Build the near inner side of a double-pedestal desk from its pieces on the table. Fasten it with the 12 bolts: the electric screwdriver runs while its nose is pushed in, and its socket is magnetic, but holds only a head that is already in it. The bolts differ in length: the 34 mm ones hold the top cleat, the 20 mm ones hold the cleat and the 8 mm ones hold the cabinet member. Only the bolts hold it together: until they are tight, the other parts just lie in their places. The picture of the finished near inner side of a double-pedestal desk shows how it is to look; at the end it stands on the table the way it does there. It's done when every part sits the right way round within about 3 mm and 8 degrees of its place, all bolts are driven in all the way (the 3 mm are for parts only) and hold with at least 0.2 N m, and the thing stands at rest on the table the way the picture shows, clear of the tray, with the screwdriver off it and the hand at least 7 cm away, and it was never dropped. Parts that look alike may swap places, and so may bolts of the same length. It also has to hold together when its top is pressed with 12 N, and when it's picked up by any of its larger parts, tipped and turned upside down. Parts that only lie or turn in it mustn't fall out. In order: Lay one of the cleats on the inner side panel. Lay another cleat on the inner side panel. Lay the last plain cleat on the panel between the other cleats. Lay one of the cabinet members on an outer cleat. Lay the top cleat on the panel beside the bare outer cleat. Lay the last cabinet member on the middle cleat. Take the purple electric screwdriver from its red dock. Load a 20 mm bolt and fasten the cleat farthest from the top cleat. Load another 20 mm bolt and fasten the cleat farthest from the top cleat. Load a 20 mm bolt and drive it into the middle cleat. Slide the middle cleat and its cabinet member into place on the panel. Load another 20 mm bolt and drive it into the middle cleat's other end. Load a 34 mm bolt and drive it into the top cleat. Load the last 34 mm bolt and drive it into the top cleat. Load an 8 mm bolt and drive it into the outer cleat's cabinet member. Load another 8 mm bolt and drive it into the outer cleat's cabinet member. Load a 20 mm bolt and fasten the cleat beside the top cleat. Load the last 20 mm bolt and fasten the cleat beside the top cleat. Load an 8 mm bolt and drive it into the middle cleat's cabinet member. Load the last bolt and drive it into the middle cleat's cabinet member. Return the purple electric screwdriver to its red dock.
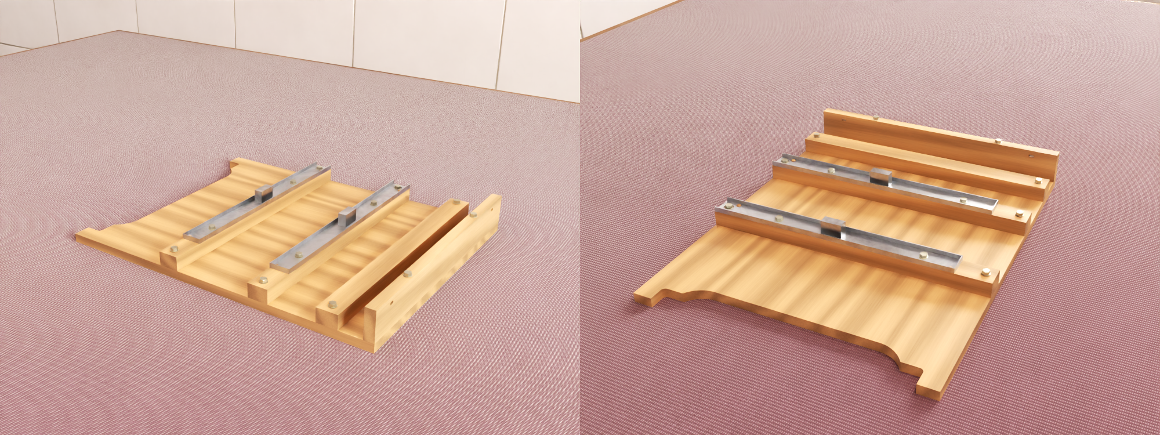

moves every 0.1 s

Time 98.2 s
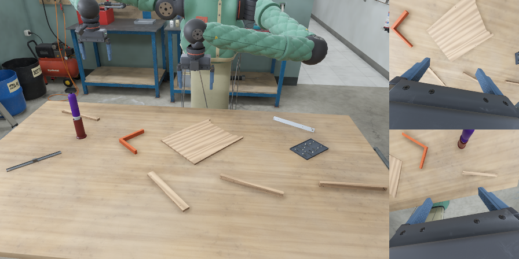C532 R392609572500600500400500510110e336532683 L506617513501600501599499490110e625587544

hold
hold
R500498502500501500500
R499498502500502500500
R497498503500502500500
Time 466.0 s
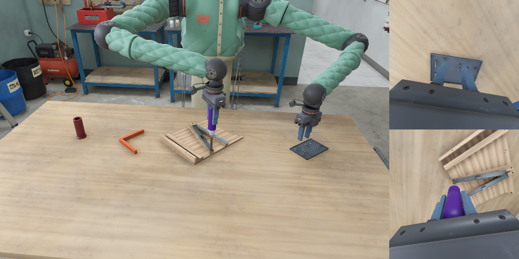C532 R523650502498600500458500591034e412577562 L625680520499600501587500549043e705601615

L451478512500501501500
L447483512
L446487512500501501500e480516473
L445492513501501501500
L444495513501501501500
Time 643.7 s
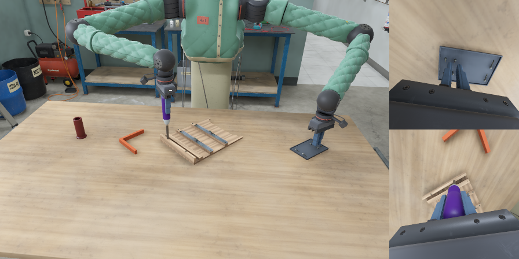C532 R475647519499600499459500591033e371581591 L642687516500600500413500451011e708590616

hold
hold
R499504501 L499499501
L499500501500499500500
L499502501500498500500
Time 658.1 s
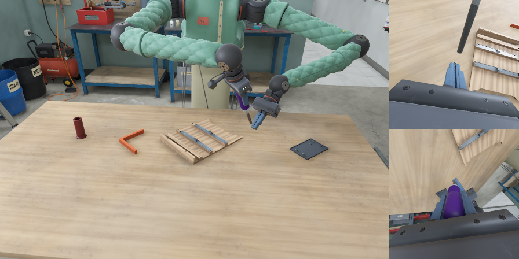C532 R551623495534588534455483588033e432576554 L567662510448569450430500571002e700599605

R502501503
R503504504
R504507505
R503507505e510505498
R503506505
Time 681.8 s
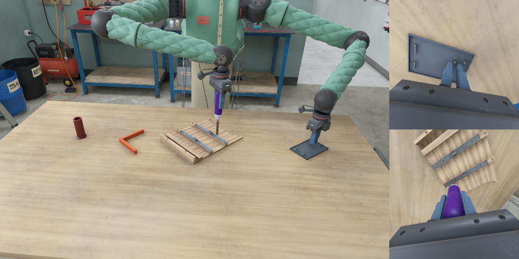C532 R531645527498600499459500591033e412565561 L639687519499600501579500562011e708599621

R502504502
R501503502
R500501502
hold
hold
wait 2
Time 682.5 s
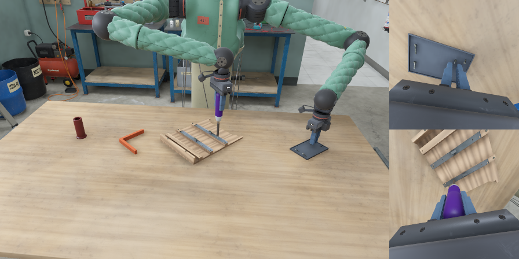C532 R531647527498600499459500591033e412566561 L639687519499600501579500562011e708599621

hold
hold
hold
hold
R499500501
R499502502
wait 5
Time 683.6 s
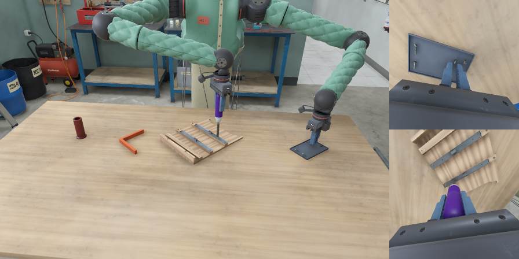C532 R531649527498600499459500591033e412567561 L639687519499600501579500562011e708599621

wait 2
R499499501
R499501501
R499503501
R499504501
R499505501
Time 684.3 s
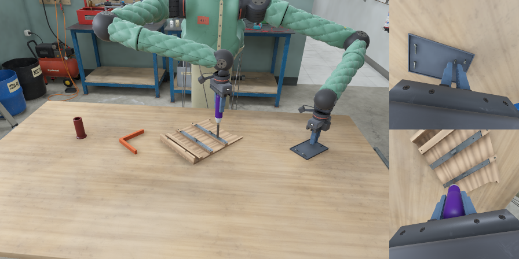C532 R531649527498600499459500591033e413567561 L639687519499600501579500562011e708599621

hold
hold
hold
hold
hold
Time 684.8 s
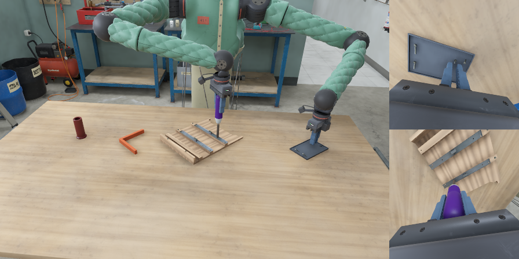C532 R531650527498600500459500591033e413568561 L639687519499600501579500562011e708599621

hold
Re502519500
R499503502
hold
R499502501
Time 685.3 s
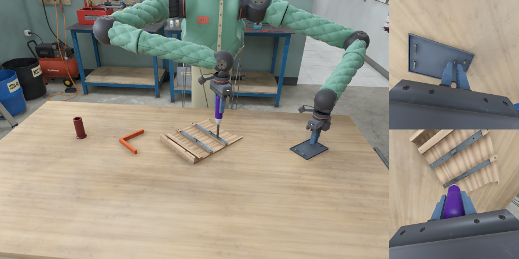C532 R531650527498600499459500591033e412572561 L639687519499600501579500562011e708599621

R499502501
R499503501
hold
hold
hold
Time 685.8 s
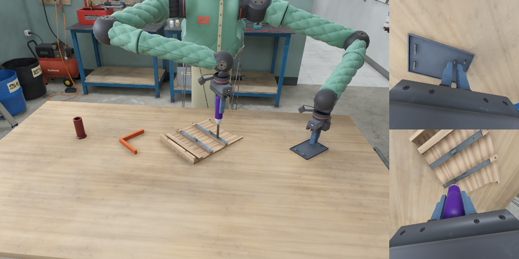C532 R531651527498600500459500591033e412572561 L639687519499600501579500562011e708599621

R499503502
hold
hold
hold
hold
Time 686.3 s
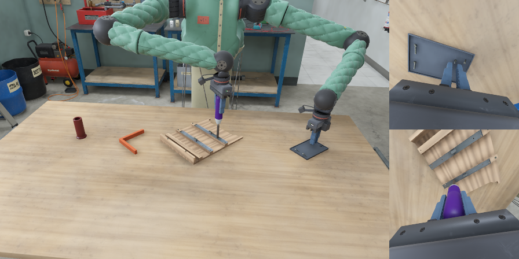C532 R531651527498600499459500591033e412572561 L639687519499600501579500562011e708599621

R499503501
hold
hold
hold
hold
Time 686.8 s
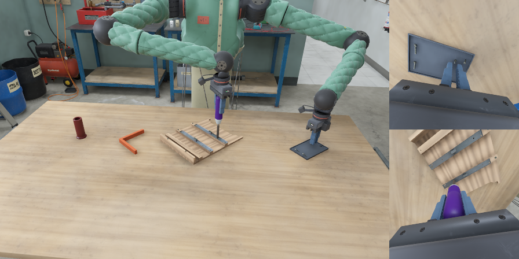C532 R531651527498600500459500591033e412572561 L639687519499600501579500562011e708599621

R499503502
hold
hold
R499503501
hold
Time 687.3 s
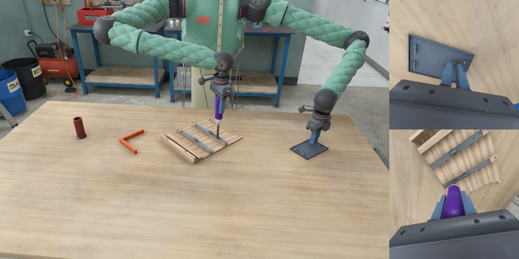C532 R531651527498600499459500591033e412572561 L639687519499600501579500562011e708599621

hold
hold
hold
hold
hold
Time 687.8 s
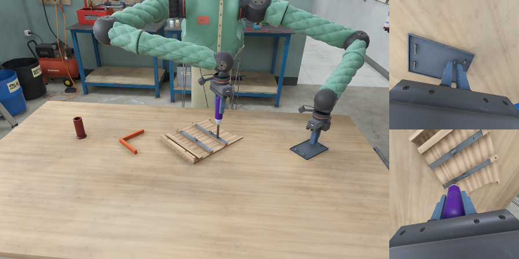C532 R531651527498600500459500591033e412572561 L639687519499600501579500562011e708599621

hold
hold
hold
hold
hold
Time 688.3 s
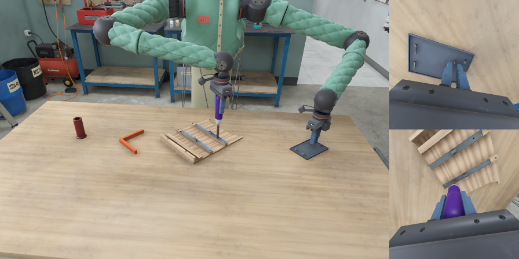C532 R531651527498600500459500591033e412572561 L639687519499600501579500562011e708599621

hold
hold
L499500501500499500500
L499502501500498499500
L500505500500498499500
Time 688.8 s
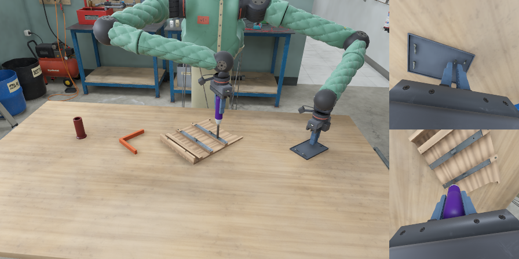C532 R531651527498600500459500591033e412572561 L639688519500600501578499563011e708599621

L500506500
L499504501500499500500
L499501501
hold
L500499501500500500496
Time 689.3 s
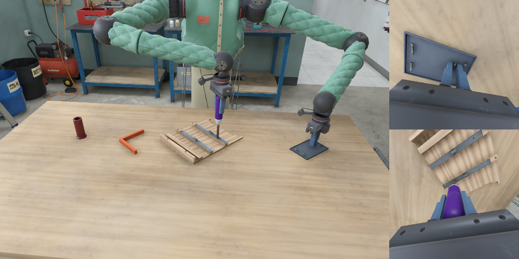C532 R531651527498600500459500591033e412572561 L639690519500600501577499564011e707601620

hold
hold
hold
hold
L499498501
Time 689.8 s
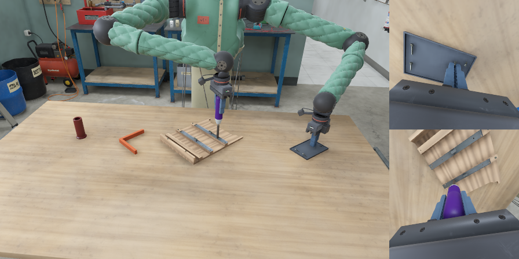C532 R531651527498600500459500591033e412572561 L640690519500600501577499564004e707601620

L498498502
hold
L498498502
hold
L499499501
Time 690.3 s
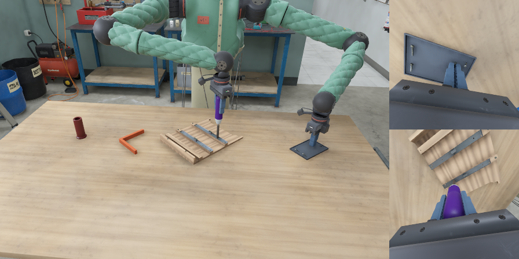C532 R531651527498600500459500591033e412572561 L639690520500600501577499564004e708601620

hold
hold
L500499501500500500495
hold
hold
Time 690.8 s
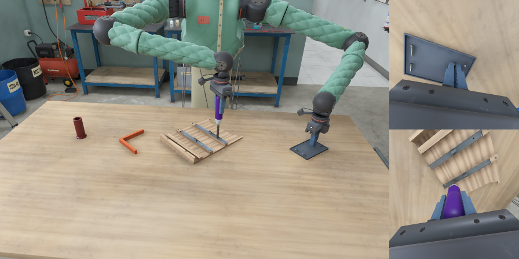C532 R531651527498600500459500591033e412572561 L639690520500600501577499564003e708601620

hold
hold
hold
hold
hold
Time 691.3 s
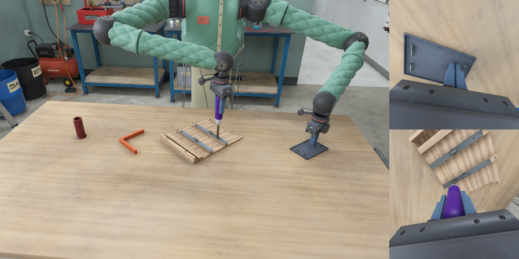C532 R531651527498600500459500591033e412572561 L639690520500600501577499564002e708601620

hold
hold
hold
hold
hold
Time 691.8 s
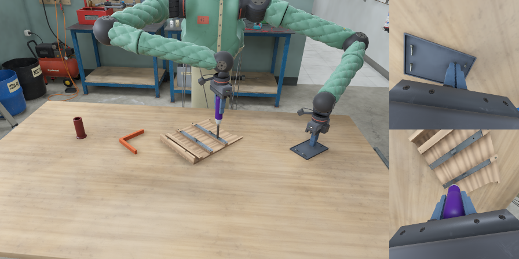C532 R531651527498600500459500591033e412572561 L639690520500600501577499564002e708601620

hold
hold
hold
hold
hold
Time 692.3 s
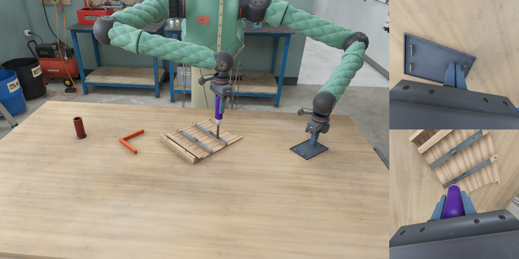C532 R531651527498600500459500591033e412572561 L639690520500600501577499564002e708601620

hold
hold
hold
hold
hold
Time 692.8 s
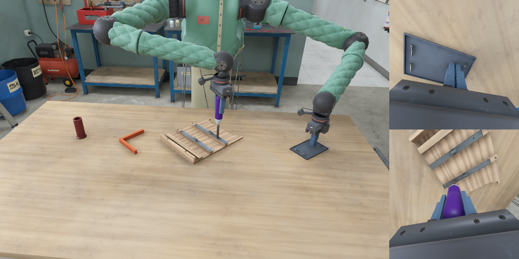C532 R531651527498600500459500591033e412572561 L639690520500600501577499564002e708601620

hold
hold
hold
hold
hold
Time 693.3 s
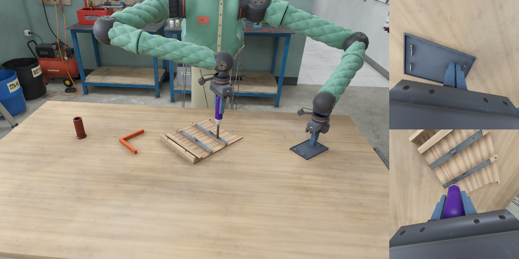C532 R531651527498600500459500591033e412572561 L639690520500600501577499564002e708601620

hold
hold
hold
hold
hold
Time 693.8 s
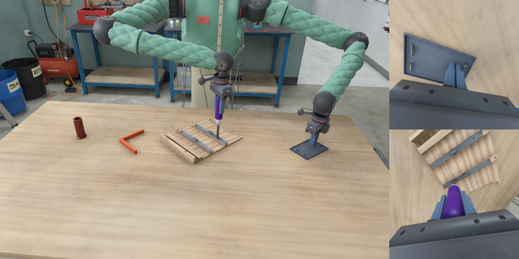C532 R531651527498600500459500591033e412572561 L639690520500600501577499564002e708601620

hold
hold
hold
hold
hold
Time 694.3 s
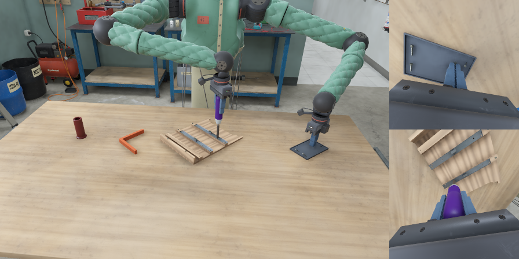C532 R531651527498600500459500591033e412572561 L639690520500600501577499564002e708601620

hold
hold
hold
hold
hold
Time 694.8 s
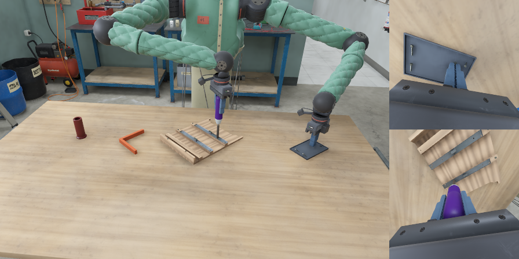C532 R531651527498600500459500591033e412572561 L639690520500600501577499564002e708601620

hold
hold
hold
hold
hold
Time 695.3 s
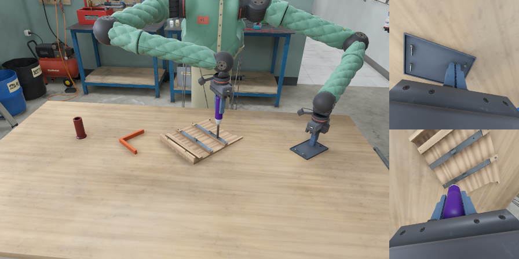C532 R531651527498600500459500591033e412572561 L639690520500600501577499564002e708601620

hold
hold
hold
hold
hold
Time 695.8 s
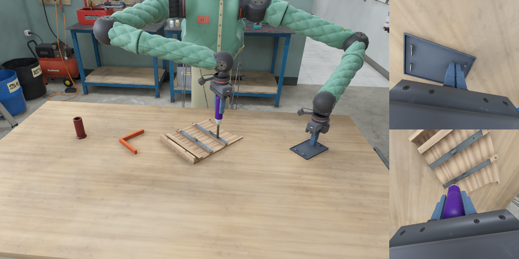C532 R531651527498600500459500591033e412572561 L639690520500600501577499564002e708601620

hold
hold
hold
hold
hold
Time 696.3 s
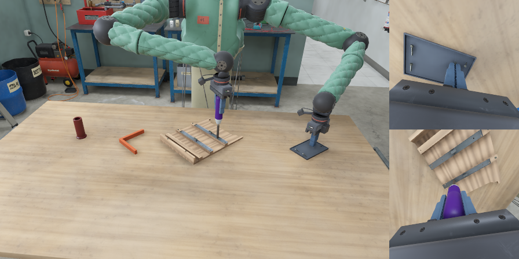C532 R531651527498600500459500591033e412572561 L639690520500600501577499564002e708601620

hold
hold
hold
hold
hold
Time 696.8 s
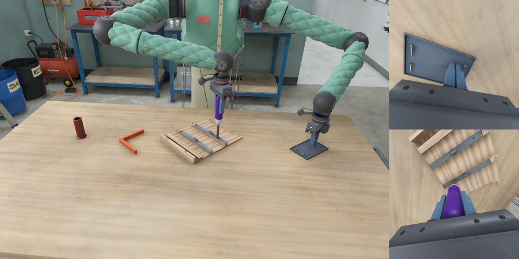C532 R531651527498600500459500591033e412572561 L639690520500600501577499564002e708601620

hold
hold
hold
hold
hold
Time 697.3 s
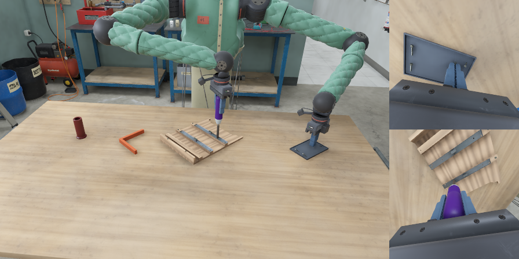C532 R531651527498600500459500591033e412572561 L639690520500600501577499564002e708601620

L499496501
R499502502 L499493501500501500500
R499500501 L497488500499506500500
R500499499501500500500 L494483500498512501500
R501498496503500501500 L490479500497520502500
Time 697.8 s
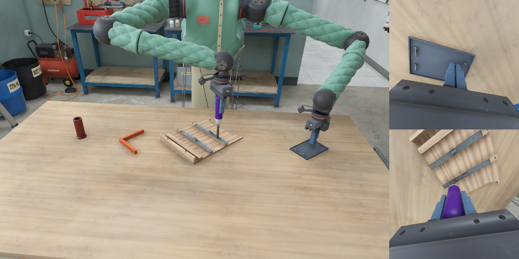C532 R531651527498600500459499591033e413572561 L639687519500600501581500559002e708599621

R503498494504500502500 L488477499495529502500
R504499490507500503500 L484476498493539502500e501492497
R505500488508500504500 L481477498492545503500
R506501486509500504500 L479479499491547502500
R507501485510500505500 L477480498489549501500
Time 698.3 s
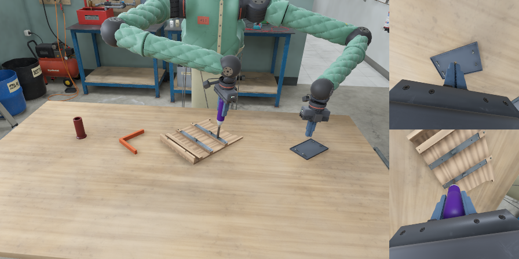C532 R534650521491598516459481589033e422573557 L630676518492599491599508491002e710594622

R507502485510499505500 L475483498488549500500
R507503486510499505500 L475487497487548499500
R506502486509500504500 L472491497486548497500
R506500487508500504500 L471493497485548496500e495504490
R505495488506500503500 L469495498484548495500
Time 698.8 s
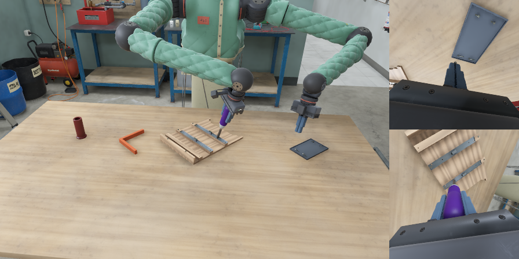C532 R537652513482591536462460583033e438576553 L617670516481596480556494417002e710594621

R505490489505500502500 L470495497482547495500
R505482488503501499500 L469496498481547494500
R507474487501501495500 L470495498481546493500
R509466485499502489500 L470496498480544492500
R511461482498503484500 L470496498478544491500
